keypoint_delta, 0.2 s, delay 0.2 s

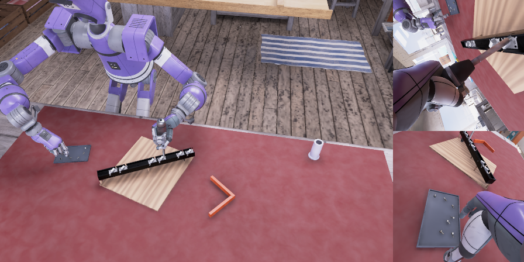R -609 1030 933, -12 98 13, 93 16 -32, 50, tips 15 3 125, 15 91 126, 6 43 74, -10 40 66. L -139 901 824, -2 27 -96, 99 -12 -5, 0, tips 36 -65 102, 20 -36 71, 6 -35 70, -9 -31 66. Base. Camera 1082, 0 70 72, 100 1 0

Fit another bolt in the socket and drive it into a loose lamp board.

R500500500t500500500i500499500m500500500r500500500 L500505502500500501500500501t498493496i502492486m500493485r498488486
